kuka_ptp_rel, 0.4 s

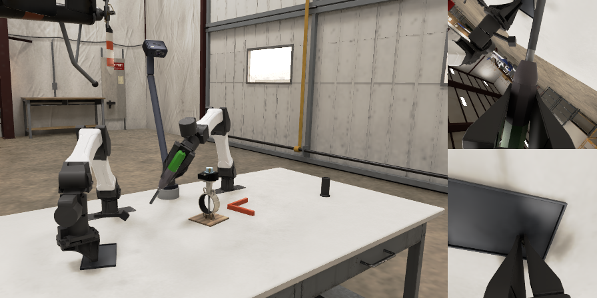R joints -32 42 72 68 90 58, 433 -488 15, -2 1 -100, 100 0 -2, 7. L joints 56 28 78 4 91 35, 383 -223 204, 54 -77 -35, 56 64 -53, 30. Camera 1438 -815 511, -77 61 -17, 62 79 2

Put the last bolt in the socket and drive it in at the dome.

R: PTP_REL {A1 -0.31, A2 0.01, A3 0.03, A4 0.12, A5 -0.11, A6 0.37}
R: GRIP(21.2)
L: GRIP(20.3)
